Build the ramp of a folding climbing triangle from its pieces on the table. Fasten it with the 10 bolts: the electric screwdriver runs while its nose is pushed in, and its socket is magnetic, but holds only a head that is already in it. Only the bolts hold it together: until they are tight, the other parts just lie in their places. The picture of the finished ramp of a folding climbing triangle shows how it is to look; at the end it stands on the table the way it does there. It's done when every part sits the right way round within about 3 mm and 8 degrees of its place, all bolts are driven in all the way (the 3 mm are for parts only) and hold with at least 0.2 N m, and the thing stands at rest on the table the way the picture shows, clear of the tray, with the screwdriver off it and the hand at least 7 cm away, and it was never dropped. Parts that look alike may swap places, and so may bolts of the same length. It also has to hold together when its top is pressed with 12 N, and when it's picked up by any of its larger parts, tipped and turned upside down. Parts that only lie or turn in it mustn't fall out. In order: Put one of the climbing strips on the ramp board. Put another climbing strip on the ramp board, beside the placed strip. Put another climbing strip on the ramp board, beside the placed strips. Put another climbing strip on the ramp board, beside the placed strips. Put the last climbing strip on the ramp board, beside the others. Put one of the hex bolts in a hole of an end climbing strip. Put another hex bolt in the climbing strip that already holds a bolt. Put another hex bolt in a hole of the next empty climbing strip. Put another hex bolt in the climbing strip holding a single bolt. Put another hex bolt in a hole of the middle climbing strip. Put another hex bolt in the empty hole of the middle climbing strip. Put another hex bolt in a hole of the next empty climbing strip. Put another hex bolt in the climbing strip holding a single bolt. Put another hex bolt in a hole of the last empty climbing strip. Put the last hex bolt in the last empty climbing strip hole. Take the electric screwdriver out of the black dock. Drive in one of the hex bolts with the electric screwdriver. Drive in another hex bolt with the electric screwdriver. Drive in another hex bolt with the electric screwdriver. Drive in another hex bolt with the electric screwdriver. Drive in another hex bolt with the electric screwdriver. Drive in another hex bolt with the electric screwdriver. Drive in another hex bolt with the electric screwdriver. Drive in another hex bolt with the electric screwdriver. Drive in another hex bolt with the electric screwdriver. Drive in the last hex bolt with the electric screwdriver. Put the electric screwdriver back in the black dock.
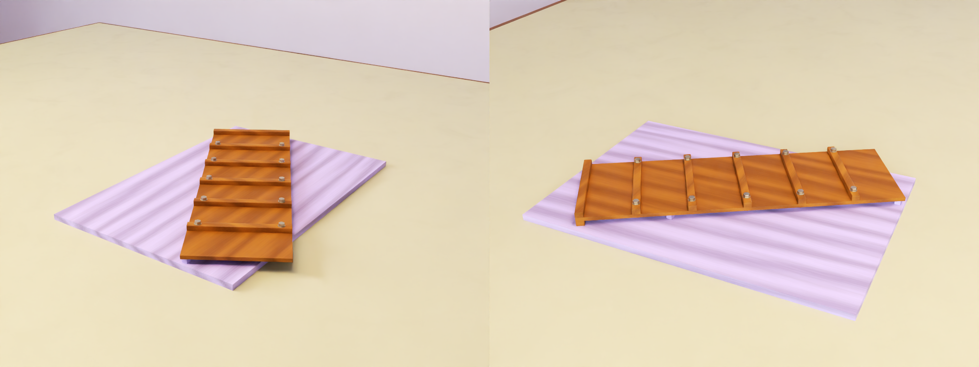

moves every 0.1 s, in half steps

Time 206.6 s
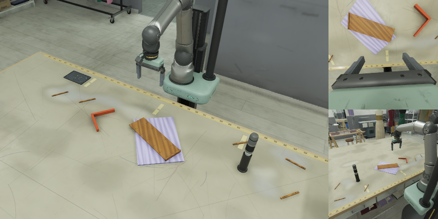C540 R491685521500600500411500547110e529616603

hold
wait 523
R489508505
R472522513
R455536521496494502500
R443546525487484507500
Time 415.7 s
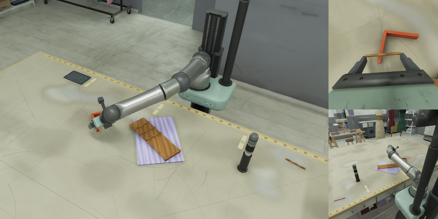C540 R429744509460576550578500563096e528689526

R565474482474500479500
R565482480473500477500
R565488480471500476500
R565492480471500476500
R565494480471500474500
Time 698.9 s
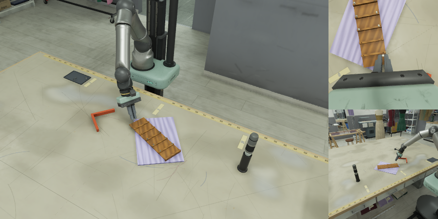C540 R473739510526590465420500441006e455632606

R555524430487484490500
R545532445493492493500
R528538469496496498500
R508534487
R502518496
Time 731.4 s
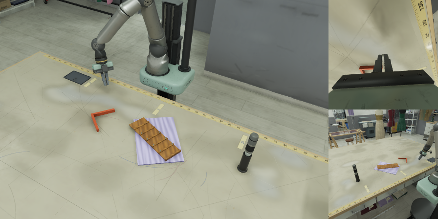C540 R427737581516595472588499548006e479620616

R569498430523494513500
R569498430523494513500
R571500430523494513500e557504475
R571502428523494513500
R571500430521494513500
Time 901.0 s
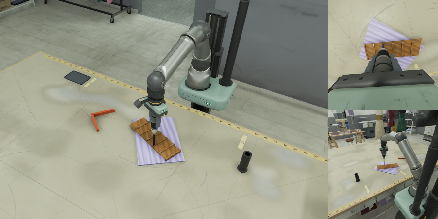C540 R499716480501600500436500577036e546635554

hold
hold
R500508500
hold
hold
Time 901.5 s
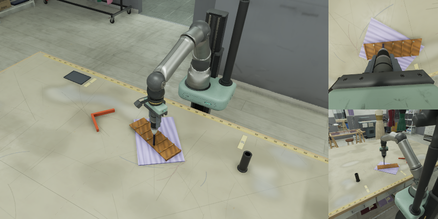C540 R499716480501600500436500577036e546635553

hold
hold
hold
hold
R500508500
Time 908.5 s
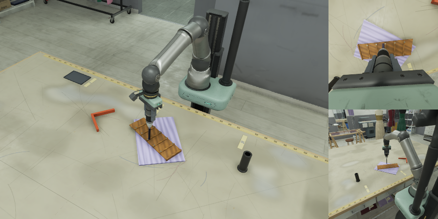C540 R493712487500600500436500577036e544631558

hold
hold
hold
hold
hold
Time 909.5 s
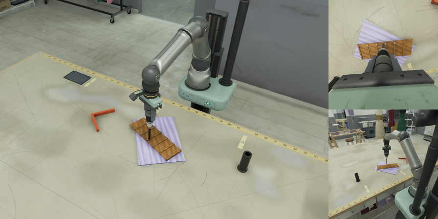C540 R493712487500600500436500577036e544631558

hold
hold
hold
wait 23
R500498502
R497498506
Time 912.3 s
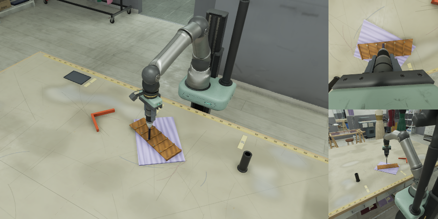C540 R493712487500600500436500577036e544631558

R495498507
R493500507
R493502507
hold
R498500502
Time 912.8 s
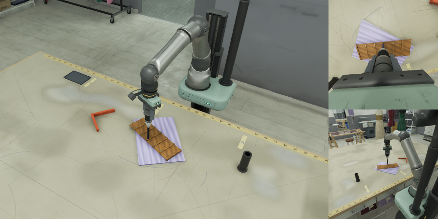C540 R491713489500600500436500577036e544631559

hold
R500502500
hold
R500502502
hold
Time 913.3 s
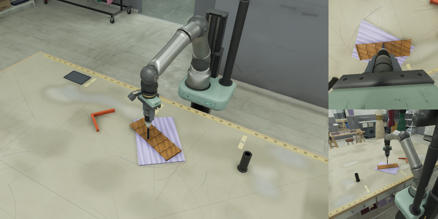C540 R491714489500600500436500577036e544631559

R500500504
hold
R500500502
hold
R500500500
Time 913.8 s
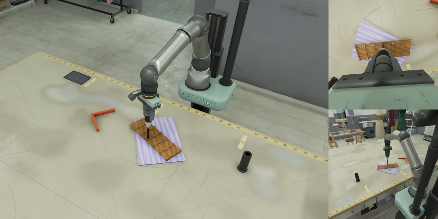C540 R491714490500600500436500577036e544631559

hold
hold
R500502500
hold
R500504500
hold
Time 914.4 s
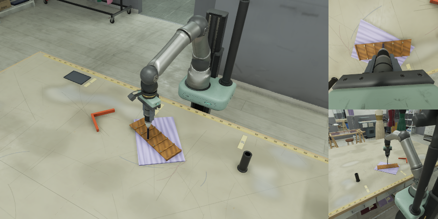C540 R491715490500600500436500577036e544631559

hold
hold
hold
hold
hold
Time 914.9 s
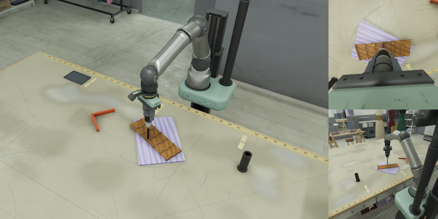C540 R491715490500600500436500577036e544631559

hold
hold
hold
hold
hold
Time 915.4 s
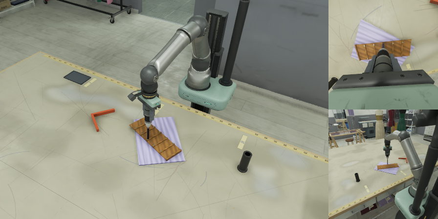C540 R491715490500600500436500577036e544631559

R500504500
hold
R500506500
hold
hold
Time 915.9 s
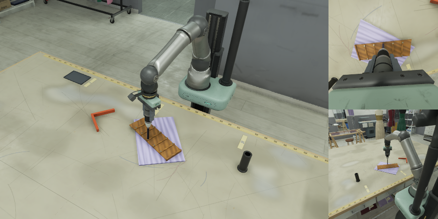C540 R491715490500600500436500577036e544631559

R500506500
hold
hold
R500506500
hold
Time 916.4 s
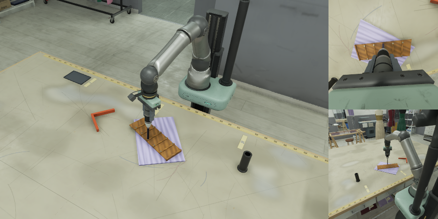C540 R491715490500600500436500577036e544631559

hold
R500506500
hold
hold
R500508500
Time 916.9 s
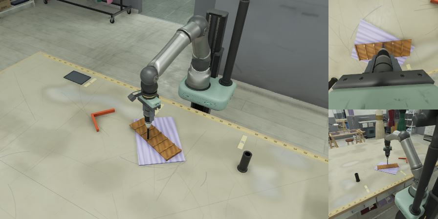C540 R491715490500600500436500577036e544631559

hold
hold
hold
hold
hold
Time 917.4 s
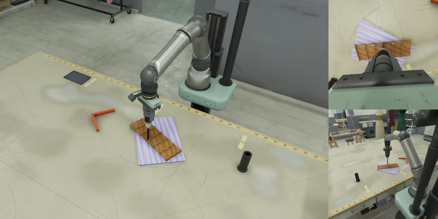C540 R491716490500600500436500577036e544631559

hold
R502506502
hold
R500506500
R500508500
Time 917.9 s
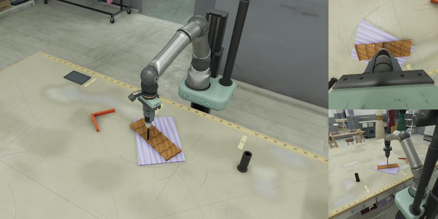C540 R491716490500600500436500577036e544631559

R500508500
hold
R500508500
hold
hold
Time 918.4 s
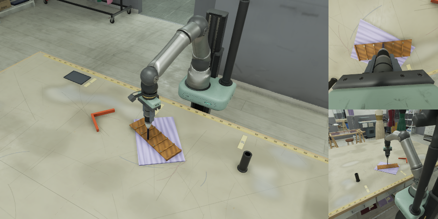C540 R491716490500600500436500577036e544631559

hold
hold
hold
hold
R500508500
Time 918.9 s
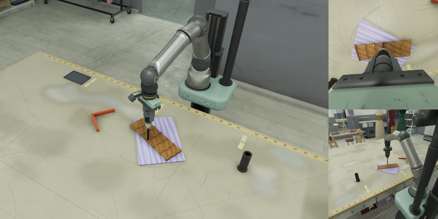C540 R491716490500600500436500577036e544631559

hold
R500508500
hold
hold
hold
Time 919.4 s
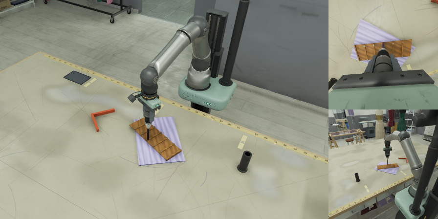C540 R491716490500600500436500577036e544631559

hold
hold
hold
hold
hold
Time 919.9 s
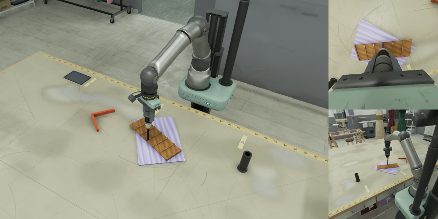C540 R491716490500600500436500577036e544631559

hold
hold
hold
hold
hold
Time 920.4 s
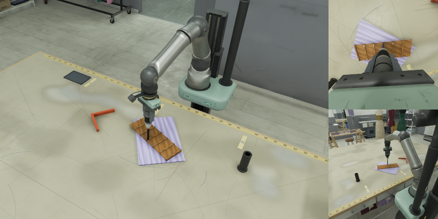C540 R491716490500600500436500577036e544631559

hold
hold
hold
hold
hold
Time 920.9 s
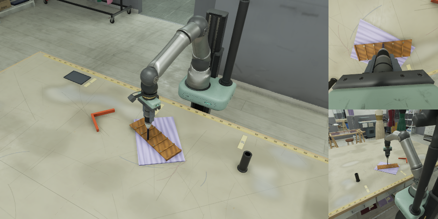C540 R491716490500600500436500577036e544631559

hold
hold
hold
hold
hold
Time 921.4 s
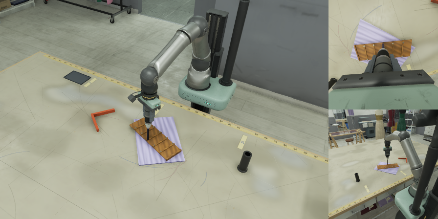C540 R491716490500600500436500577036e544631559

hold
hold
hold
hold
hold
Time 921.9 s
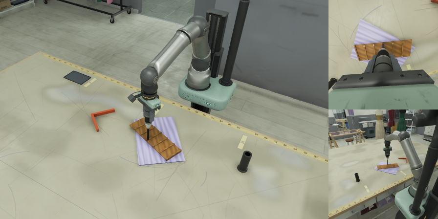C540 R491716490500600500436500577036e544631559

hold
hold
hold
hold
hold
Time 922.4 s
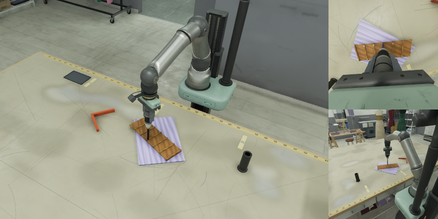C540 R491716490500600500436500577036e544631559

hold
hold
hold
hold
hold
hold
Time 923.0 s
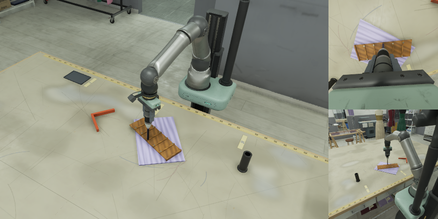C540 R491716490500600500436500577036e544631559

hold
hold
hold
hold
hold
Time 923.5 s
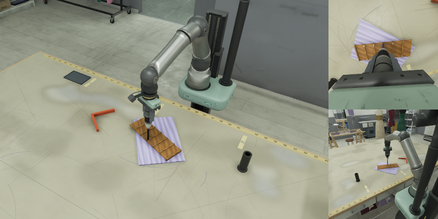C540 R491716490500600500436500577036e544631559

hold
hold
hold
hold
hold
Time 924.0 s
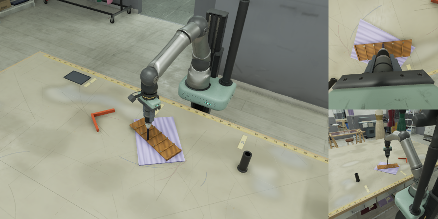C540 R491716490500600500436500577036e544631559

hold
hold
hold
hold
hold
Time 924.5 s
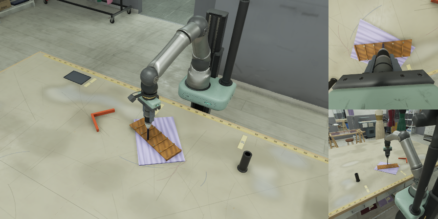C540 R491716490500600500436500577036e544631559

hold
hold
hold
hold
hold
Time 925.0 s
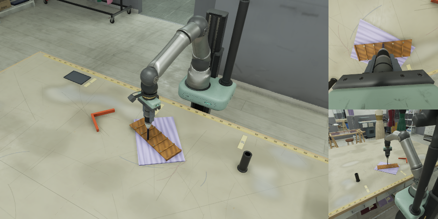C540 R491716490500600500436500577036e544631559

hold
hold
hold
hold
hold
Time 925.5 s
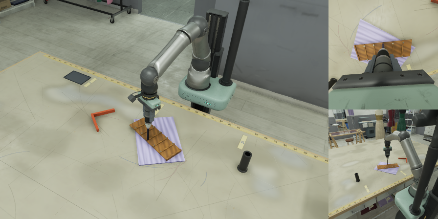C540 R491716490500600500436500577036e544631559

hold
hold
hold
hold
hold
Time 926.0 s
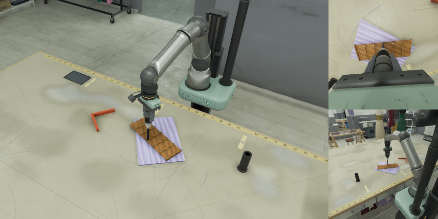C540 R491716490500600500436500577036e544631559

hold
hold
hold
hold
hold
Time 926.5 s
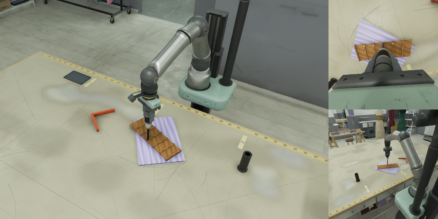C540 R491716490500600500436500577036e544631559

hold
hold
hold
hold
hold
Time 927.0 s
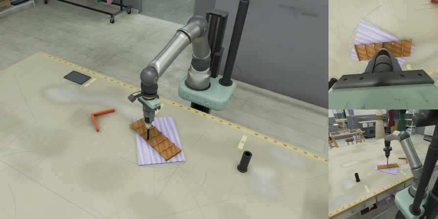C540 R491716490500600500436500577036e544631559

hold
hold
hold
hold
hold
hold
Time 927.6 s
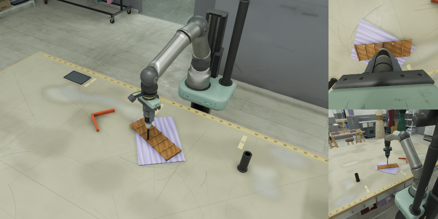C540 R491716490500600500436500577036e544631559

hold
hold
hold
hold
hold
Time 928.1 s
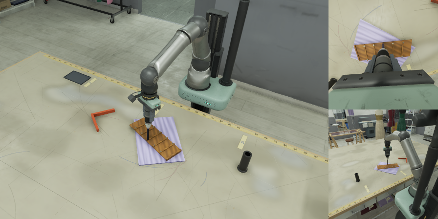C540 R491716490500600500436500577036e544631559

R500504500
R500500500
R498500504498500498500
R493500509493500495500
R488500515489500491500
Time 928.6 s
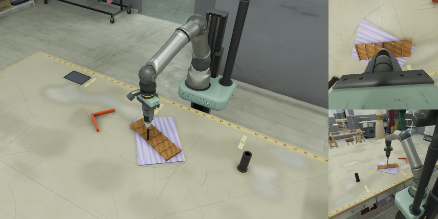C540 R490716491503600496436505577036e543631560

R484502518486500486500
R481504522484500486500
R481504524482500486500
R481506524482500484500
R481508522484500484500
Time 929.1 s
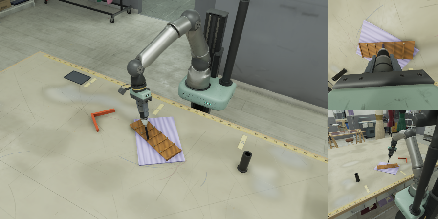C540 R485717497518596479438528574036e536628568

R486508518485500488500
R488506513489500491500
R493504507495500493500
R496500503
R500496502
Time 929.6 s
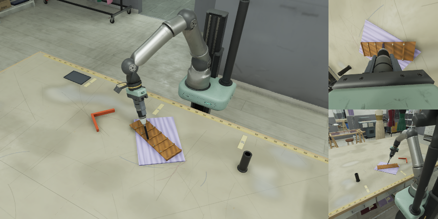C540 R482718500524593472440537571036e532628571

R500494502500500500500
R502490502
R502484502
R500484500504500502500
R498482502507500507500
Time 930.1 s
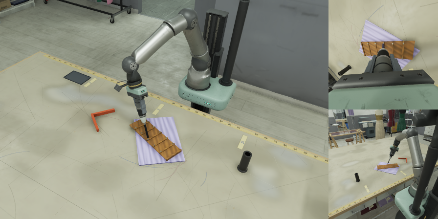C540 R483715500523594474440535572036e533628571

R500482498513500512500
R505484493520500517500
R509488489524500519500
R509492489524500521500
R507494491522500519500
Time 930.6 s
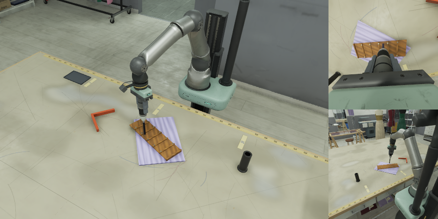C540 R484712498506600493436509576036e539628567

R505498493518500514500
R502498496511500509500
R502498498505500505500
R500496500
hold
